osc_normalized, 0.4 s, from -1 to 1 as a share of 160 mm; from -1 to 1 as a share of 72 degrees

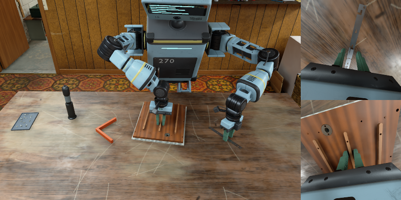R 473 -90 792, -1 0 -100, -15 -99 0, 18. L 561 244 777, 0 1 -100, -63 78 1, 34. Base. Camera 1426 -128 1587, -83 -1 -56, -2 100 0

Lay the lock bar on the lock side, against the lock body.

[0.000, 0.000, 0.000, 0.000, 0.000, 0.000, 0.67, -0.003, 0.001, -0.014, 0.000, 0.000, 0.000, 0.39, 0.000, 0.000, 0.000]
